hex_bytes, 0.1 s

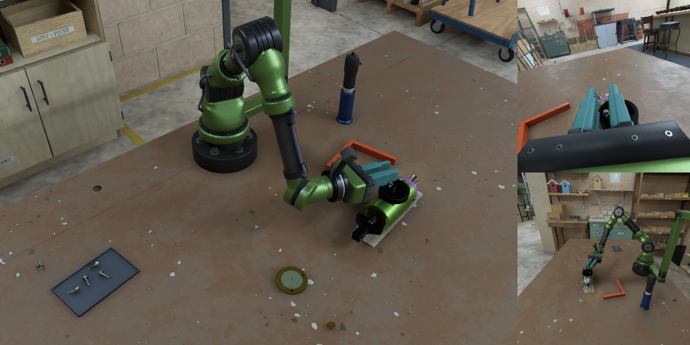R 283 748 868, 90 9 42, 43 -3 -90, 19. Camera 871, 0 65 76, 100 0 0

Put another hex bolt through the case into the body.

82283D700812772807C56
